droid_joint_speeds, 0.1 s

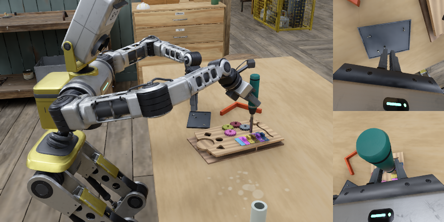R joints 106 17 -99 73 -97 50 -147, 641 5 176, 62 36 -70, 50 -87 -1, 33. L joints 96 58 -94 108 -79 79 25, 429 208 51, 3 -23 -97, -42 -89 20, 8. Torso joints 244. Base. Camera 447 -1137 691, -9 90 -43, 100 8 -4

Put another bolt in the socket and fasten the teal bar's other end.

[-0.01, 0.02, -0.02, 0.06, -0.05, -0.03, 0.06, 0.99, 0.12, -0.26, -0.22, 0.04, -0.28, 0.25, 0.79, 0.92, 0.011, 0.000, 0.000, 0.00]
